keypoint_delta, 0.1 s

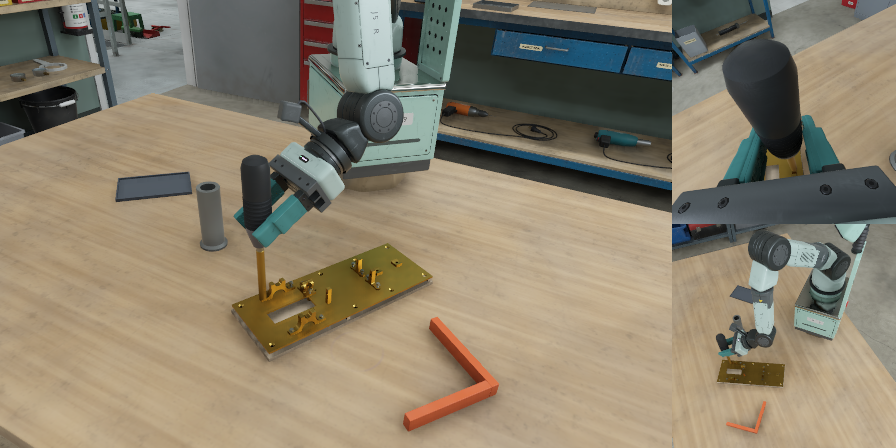R -93 358 560, -67 54 -50, -61 -2 80, 41. Camera 506, 2 53 85, 100 -4 0

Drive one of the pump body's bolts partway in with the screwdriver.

R500503500475500533523501469
